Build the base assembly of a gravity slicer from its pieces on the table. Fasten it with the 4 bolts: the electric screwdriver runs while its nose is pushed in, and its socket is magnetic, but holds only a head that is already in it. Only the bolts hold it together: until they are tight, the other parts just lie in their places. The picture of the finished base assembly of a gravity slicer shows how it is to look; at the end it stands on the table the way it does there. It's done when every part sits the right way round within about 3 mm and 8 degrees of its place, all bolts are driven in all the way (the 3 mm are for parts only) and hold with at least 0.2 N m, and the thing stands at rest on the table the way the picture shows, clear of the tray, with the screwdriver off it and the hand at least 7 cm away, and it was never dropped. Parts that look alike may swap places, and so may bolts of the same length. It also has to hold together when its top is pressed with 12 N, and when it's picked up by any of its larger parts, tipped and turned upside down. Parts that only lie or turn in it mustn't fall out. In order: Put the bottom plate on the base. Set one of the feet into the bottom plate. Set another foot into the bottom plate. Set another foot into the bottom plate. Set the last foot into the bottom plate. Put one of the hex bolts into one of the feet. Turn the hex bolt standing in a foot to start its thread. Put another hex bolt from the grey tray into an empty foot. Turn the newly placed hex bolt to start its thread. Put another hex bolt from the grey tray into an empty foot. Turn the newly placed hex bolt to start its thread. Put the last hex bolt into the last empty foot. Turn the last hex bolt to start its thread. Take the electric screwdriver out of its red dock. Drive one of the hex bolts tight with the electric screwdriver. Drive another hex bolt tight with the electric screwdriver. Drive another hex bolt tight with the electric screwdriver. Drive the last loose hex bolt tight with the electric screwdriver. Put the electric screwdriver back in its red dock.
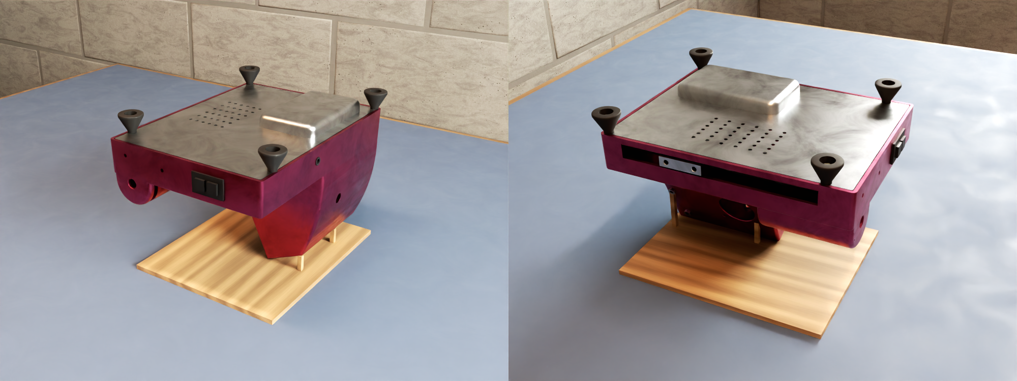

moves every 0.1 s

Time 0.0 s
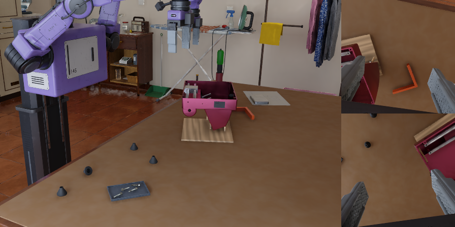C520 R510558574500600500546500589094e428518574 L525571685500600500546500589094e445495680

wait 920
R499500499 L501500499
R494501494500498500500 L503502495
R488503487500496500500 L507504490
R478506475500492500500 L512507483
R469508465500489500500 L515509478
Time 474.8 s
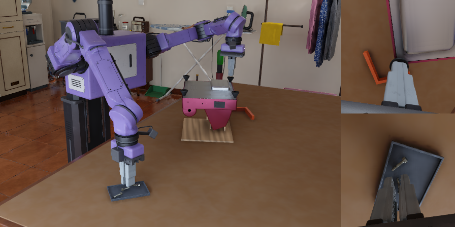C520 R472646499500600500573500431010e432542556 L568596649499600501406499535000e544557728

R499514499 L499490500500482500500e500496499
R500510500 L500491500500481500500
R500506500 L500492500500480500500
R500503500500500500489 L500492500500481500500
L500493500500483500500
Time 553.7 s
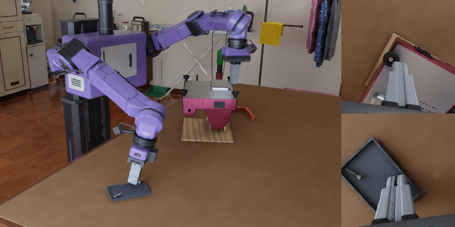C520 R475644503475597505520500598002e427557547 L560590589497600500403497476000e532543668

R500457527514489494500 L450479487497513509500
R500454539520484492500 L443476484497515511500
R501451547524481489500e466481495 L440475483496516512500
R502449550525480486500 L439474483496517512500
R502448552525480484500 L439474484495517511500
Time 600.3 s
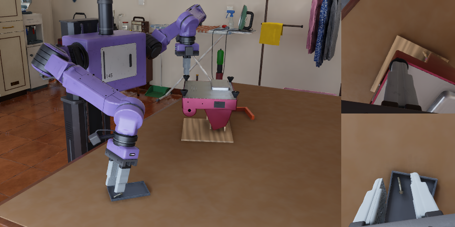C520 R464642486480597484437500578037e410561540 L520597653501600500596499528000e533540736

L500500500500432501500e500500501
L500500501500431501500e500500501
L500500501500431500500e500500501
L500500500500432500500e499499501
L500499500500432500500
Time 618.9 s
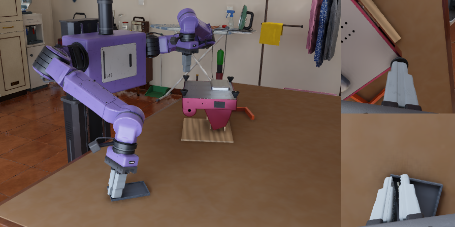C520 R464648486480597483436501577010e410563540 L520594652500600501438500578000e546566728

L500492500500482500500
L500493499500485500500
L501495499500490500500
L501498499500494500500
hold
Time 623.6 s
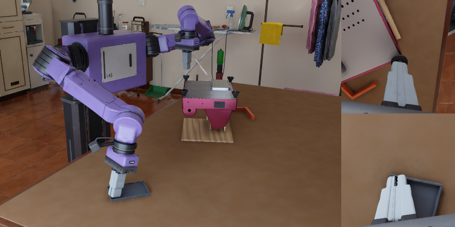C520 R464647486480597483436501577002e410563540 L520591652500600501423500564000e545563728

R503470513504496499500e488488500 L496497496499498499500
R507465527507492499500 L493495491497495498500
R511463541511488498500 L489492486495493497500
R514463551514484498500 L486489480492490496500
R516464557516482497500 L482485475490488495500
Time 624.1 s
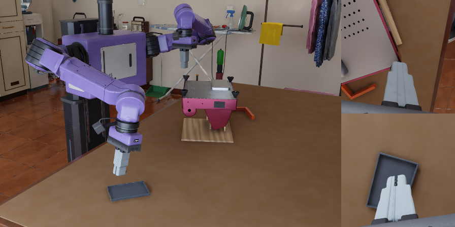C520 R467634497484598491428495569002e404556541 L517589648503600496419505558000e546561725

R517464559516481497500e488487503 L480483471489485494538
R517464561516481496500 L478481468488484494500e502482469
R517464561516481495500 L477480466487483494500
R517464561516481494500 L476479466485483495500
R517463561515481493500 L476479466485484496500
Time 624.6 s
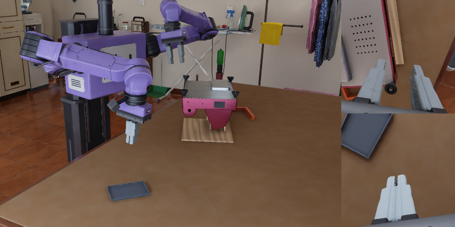C520 R474619522491599509411488545002e400551542 L508581635514597481409521536038e546553712

R517462562515481492500 L476479467484484496500
R517462562515481492500 L476479466484484497500
R516462562515481491500 L475479466484484497500e489475468
R517462562514481490500 L475479466484485498500
R517462562514482489500e502495502 L476478466483485498500
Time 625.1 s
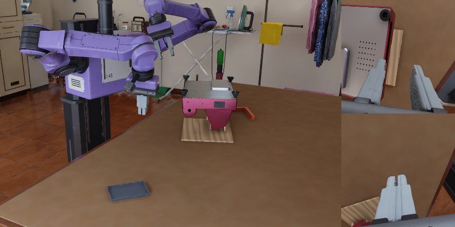C520 R481603548498596527402493517002e399546544 L498572621525590465405530508038e542541699

R517462562513482488500 L476478466483485498500
R517462562513482488500 L476478467482486499500
R517462561513482487500 L479482468484487500500
R518462561513483487500 L484488469485489500500
R517463559512484486500e512498502 L492498473489492500500
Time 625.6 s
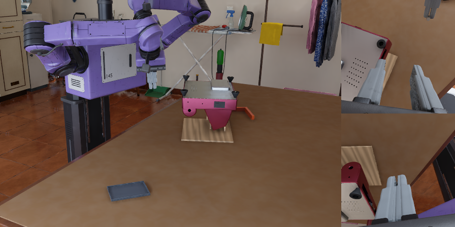C520 R488587573505590543401510491002e402543545 L489563607535580451406530482038e533531688

R517465556511485486500 L500507478
R514469548510487487500 L505512485497498500500e504510487
R511476538508490490500 L507513489
R507484525506493494500 L505509494
R504492514
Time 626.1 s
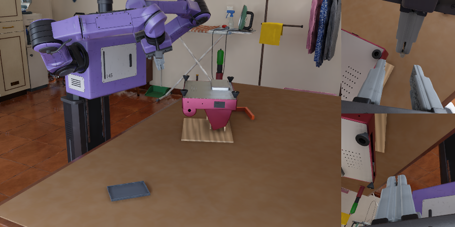C520 R494576592510583555407527476002e406542546 L490567600537577448407529476038e533533683

L500502499
hold
R500500500500500499500
hold
hold
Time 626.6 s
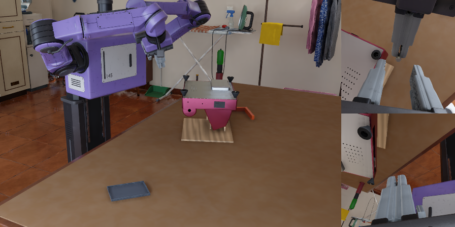C520 R494575593511582556408529475002e407543546 L490568600537577448407529476038e533533683

hold
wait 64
L500500500500500500479
L503504498
L505509495
L507512493
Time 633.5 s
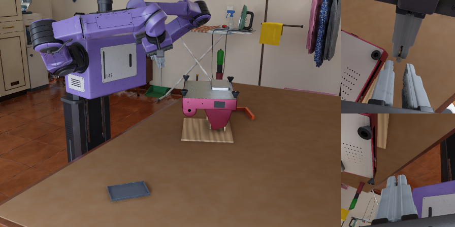C520 R494575593511582556408529475002e407543546 L491569600537577448407529476017e534534683

L507512492
L505508495
L502504497
hold
hold
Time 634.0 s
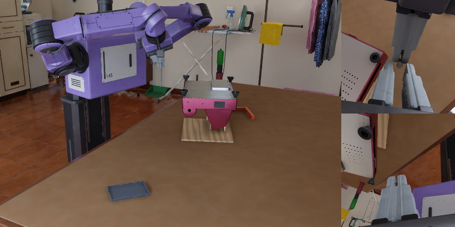C520 R494575593511582556408529476002e407543546 L492572597537577448407529476017e535536681

L500500500500500500483
hold
hold
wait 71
R500500500500500500514
R500500500500500500511
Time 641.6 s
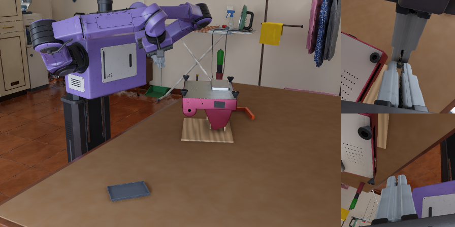C520 R494575593511582556408529476008e407543546 L492572597537577448407529476008e535536681

hold
hold
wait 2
R501500498
R502500492
R504501483 L499498502
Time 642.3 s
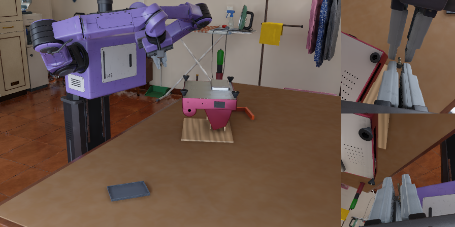C520 R495575592511582556408529476013e407543546 L492572597537577448407529476008e535536681

R505502474 L497494504499498501500
R502502467499500501500 L497492506498494504500
R491501464496500501500 L500494504496488510500
R477500462494501501500 L504498502495481515500
R465499459491501502500 L506502500493476518500e499497505
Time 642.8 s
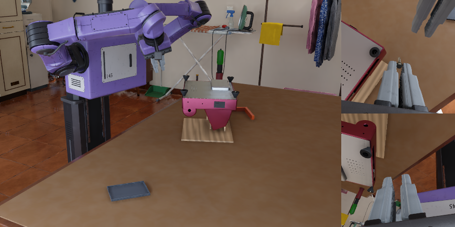C520 R492575578511584553407527475013e404544545 L493570599536579450409517462008e534534684

R457500456490501502500 L507504498493473519500
R453499454489501503500 L508505498493472520500
R451499453489501503500e460509498 L509505498493471520500
R451498453489501503500 L509505499493470520500
R453498454490501503500 L508505498493470519500
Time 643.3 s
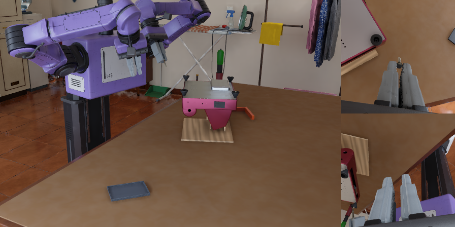C520 R472575558509591540406521473013e388546544 L496572598532584456432488427008e533532686

R456498456490501503500 L508504498493470519500e498496504
R462499461491501503500 L508505498494470518500
R470499470493501502500 L509505498494469518500
R480499480495501502500 L509505498495469517500
R489499490497500501500 L509505498495468517500e496495502
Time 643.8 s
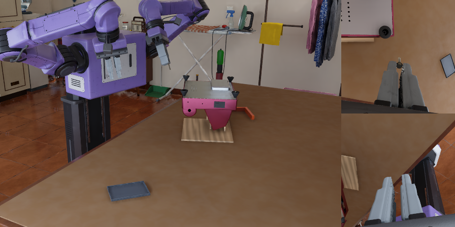C520 R458575545507595530405516473013e377550545 L500575598528588462476468408008e532529687

R495500496 L508504498495468516500
R499500499 L509505498495468516500
L509505498496468516500
L508504498496468515500e496495501
L508505499497468515500
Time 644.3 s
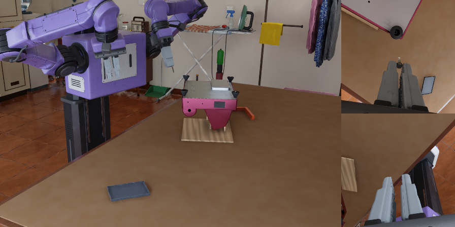C520 R458575544506595530405515473013e377550545 L503577597523592468528462412008e530527688

L508504498497467514500
L509504498497467514500
L509504498497466513500e494493499
L508505499498466513500
L508505499498466512500
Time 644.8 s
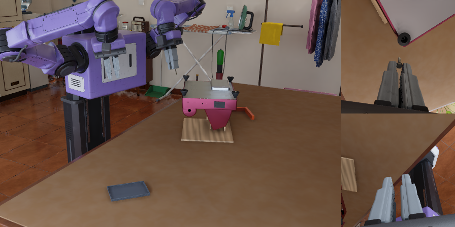C520 R458575544506595529405515473013e377550545 L506579597519595475572470438008e527524688

L508505499499466512500
L509504498499466511500e492494497
L509504498499466511500
L508504498499466510500
L509504498500465510500
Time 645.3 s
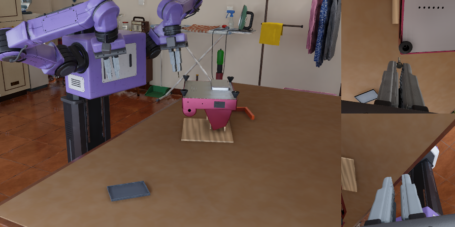C520 R458575544506595530405515473013e377550545 L510581596514597482597483482008e523521686

L508505499501465509500e491495493
L508504498501465509500
L508505498501465508500
L509505498501465508500
L509504499502465507500
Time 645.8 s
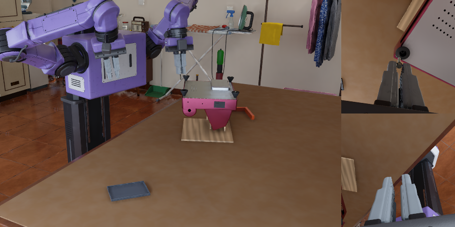C520 R458575544506595529405515473013e377550545 L513583595509599490595495532008e519519683

L509504499502465506500e491497491
L508504498503465506500
L509504498503465506500
L508504498503465505500
L508505498503466504500
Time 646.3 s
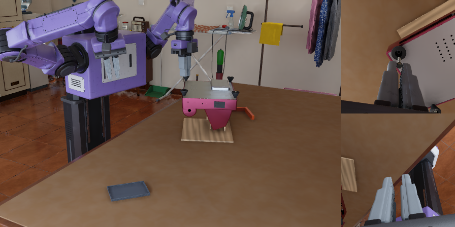C520 R458575544506595529405515473013e377550545 L516585594504600497567499574008e515518679

L507509499503470503500
L506514499502476503500e498503491
L504518500501486502500
L502519500
hold
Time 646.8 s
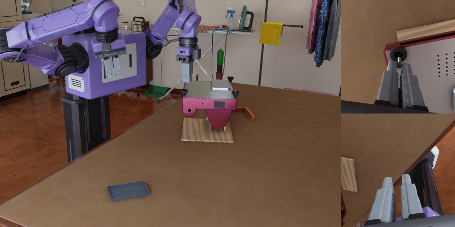C520 R458575544506595530405515473013e377550545 L518591594501600501545499589008e513518676

L499506500500500500500
hold
hold
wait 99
L499503500
L499506500
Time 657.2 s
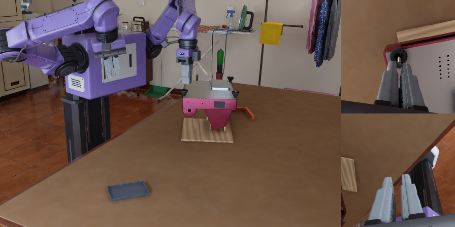C520 R458575544506595530405515473013e377550546 L518592593501600501545499589008e513519675

L499508500
L499507500
hold
hold
hold
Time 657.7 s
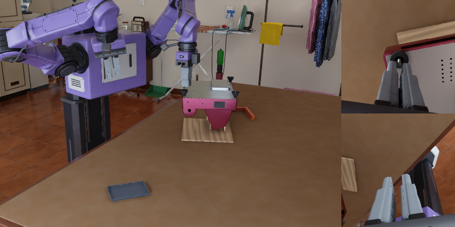C520 R458575544506595529405515473013e377550546 L517594593501600501545499589008e513519675

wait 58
L501501500
L502503500
L502505500
L501506500
L499506500
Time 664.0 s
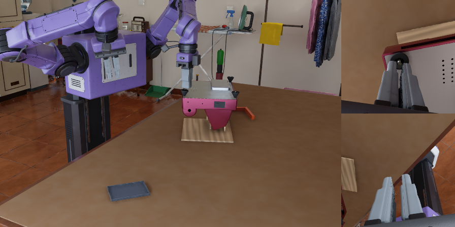C520 R458575544506595530405515473013e377550546 L518596593501600501545499589008e514519674

L499506500
L499505500
L499505501
L500504501
L500504500
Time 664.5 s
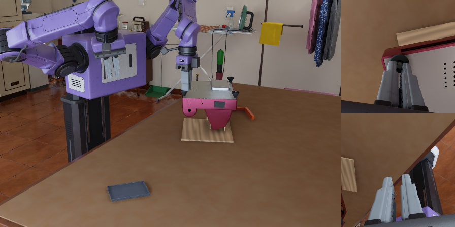C520 R458575544506595530405515473013e377550546 L517598594501600501545499589008e514520674

L501502500
hold
hold
hold
hold
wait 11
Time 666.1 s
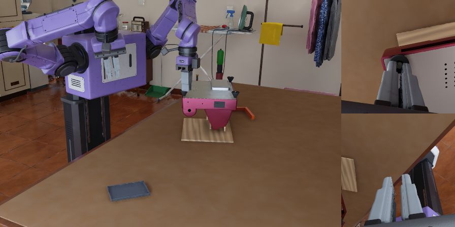C520 R458575544506595529405515473013e377550546 L518598593501600501545499589008e514520674

hold
hold
hold
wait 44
L500500500500499500514
L500500500500499500505
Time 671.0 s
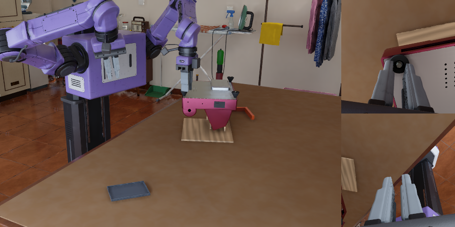C520 R458575544506595529405515473013e377550546 L518598593501600501545499589022e514520674

hold
hold
hold
L500497500
L499494501
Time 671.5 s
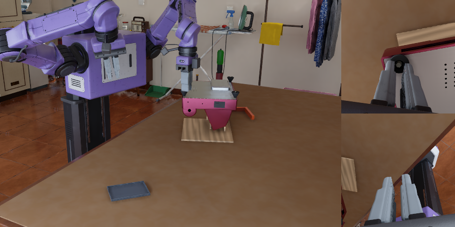C520 R458575544506595530405515473013e377550545 L518598593501600501545499589013e514520674

L496494502
L493497504500497500487
L493499503500484500500e493494502
L496500502500469500500
L498500501500457500500
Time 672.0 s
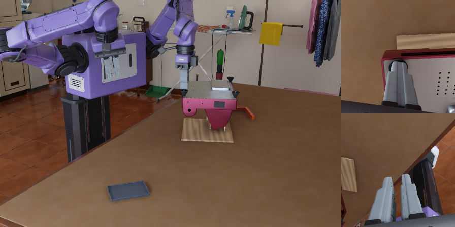C520 R458575544506595529405515473013e377550545 L515597594501600501525499597000e512518675

L500500501500453500500
L500500500500452500500e478492495
L500500500500455500500
L500501500500469500500
L500503500500484500500
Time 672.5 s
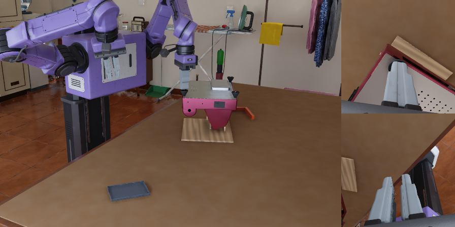C520 R458575544506595530405515473013e377550545 L515597594500600501466499594000e503514672

L501504500
L500504500
hold
L500502500
hold
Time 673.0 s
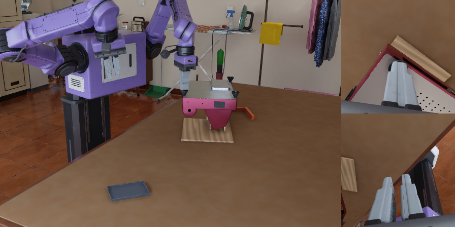C520 R458575544506595529405515473013e377550545 L516598594500600501464499593000e502514672

hold
hold
hold
hold
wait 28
L500502500500503500500
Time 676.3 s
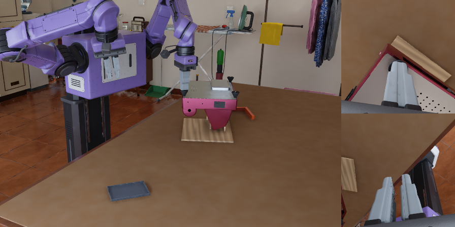C520 R458575544506595529405515473013e377550545 L516598594500600501464499593000e502515672

L500502500500520500500
L499502500500542500500e522507506
L499502500500560501500
L500502500500569501500
L500502499500571500500e534517506
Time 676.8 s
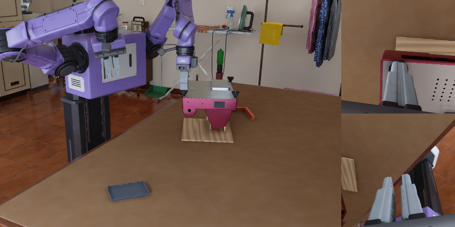C520 R458575544506595529405515473013e377550545 L515598594500600501529499596000e510517674

L500502499500571500500
L500502500500571500500
L500502500500571500500e531523504
L500502500500571500500
L500502500500571500500
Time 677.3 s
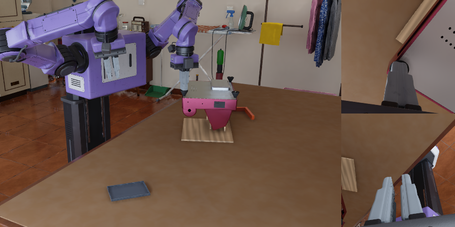C520 R458575544506595529405515473013e377550545 L515598595501600500597499526000e523525676

L500502500500571500500e525526502
L500502501500571500500
L500502501500571500500e523529500
L501502500500571500500
L501502500500571500500
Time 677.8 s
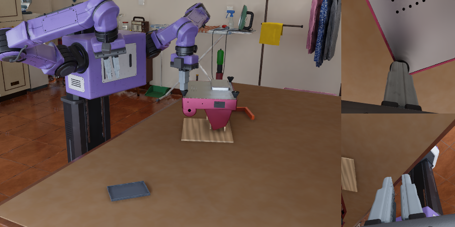C520 R458575544506595529405515473013e377550546 L516598595500600500573499432000e532536676

L501502500500571500500e517529498
L501502500500571500500
L501502500500571500500e515531497
L501503500500571500500
L501503500500571500500e511530496
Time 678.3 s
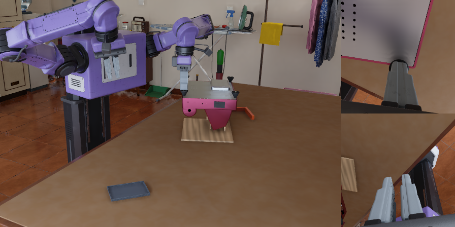C520 R458575544506595529405515473013e377550545 L516598594500600500480500402000e538547675

L501503500500571500500
L501502500500571500500e508531495
L501502500500571500500
L501503500500571500500e506532494
L501503500500571500500
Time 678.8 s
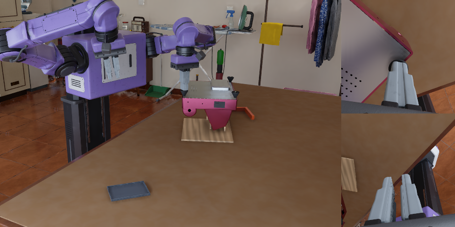C520 R458575544506595529405515473013e377550546 L516598594500600501406500465000e541558673

L501503500500571500500e503532492
L501503499500571500500
L501503499500571500500
L500503499500571500500e497531491
L500503499500571500500
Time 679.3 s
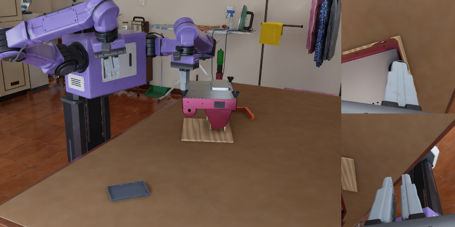C520 R458575544506595529405515473013e377549545 L516598594501600501421500561000e541570670

L500503499500571500500
L501503499500568501500
L501503499500550501500
L501503500500529500500
L500503500500511500500
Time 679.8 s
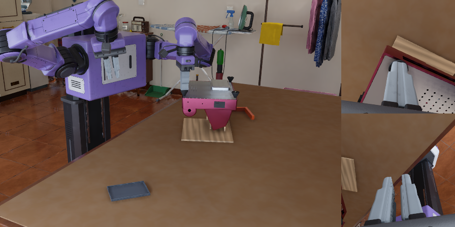C520 R458575544507595529405515473013e377550546 L516598594501600501483500599000e540578667

hold
hold
hold
hold
hold
